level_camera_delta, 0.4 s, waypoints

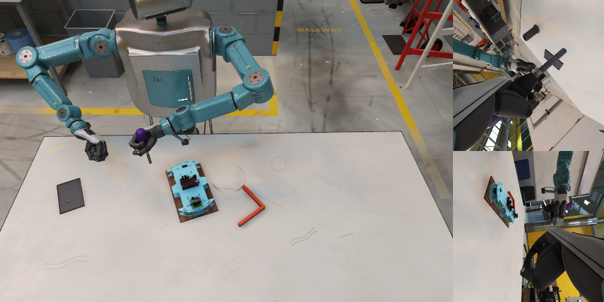R -505 989 765, 5 72 -69, 92 -30 -25, 0, tips 18 41 105, 19 54 107, 7 45 63. L -332 872 711, -47 17 -87, 86 -15 -49, 0, tips 36 -64 102, 20 -35 71, 5 -34 70. Base. Camera 1148, -1 77 64, 100 1 0

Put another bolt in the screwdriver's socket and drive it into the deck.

R540489504482483505500t501504498i501497498m500500500 L500499500501500500500t498498499i503489483m500491486
